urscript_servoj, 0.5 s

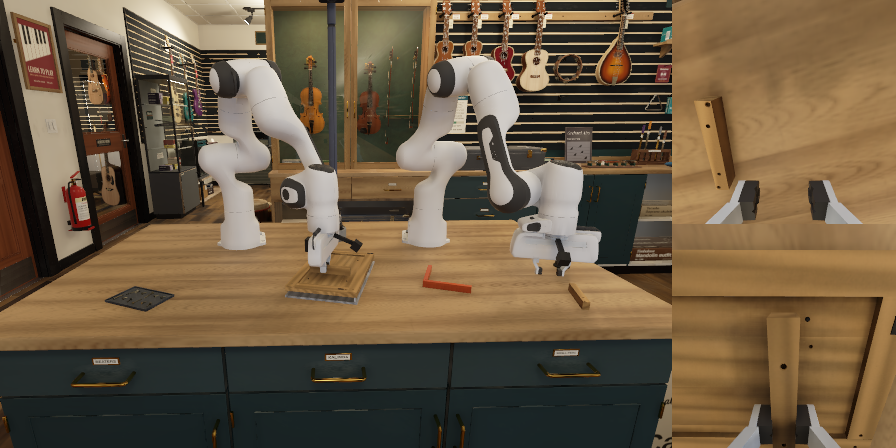R joints 22 24 16 134 -14 22 -26, 456 -32 62, 0 2 -100, 97 -26 -1, 15. L joints 1 25 -22 131 19 27 -53, 547 564 76, 0 0 -100, -28 -96 0, 38. Camera 1476 -18 463, -97 2 -26, 2 100 -1
servoj([0.3771, 0.4263, 0.2766, 2.3367, -0.2496, 0.3924, -0.4524]) # right
rq_move(207) # right
servoj([0.0170, 0.4313, -0.3806, 2.2864, 0.3403, 0.4762, -0.9204]) # left
rq_move(134) # left

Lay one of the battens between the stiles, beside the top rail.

servoj([0.3676, 0.4473, 0.2607, 2.3168, -0.2595, 0.3781, -0.4614]) # right
rq_move(255) # right
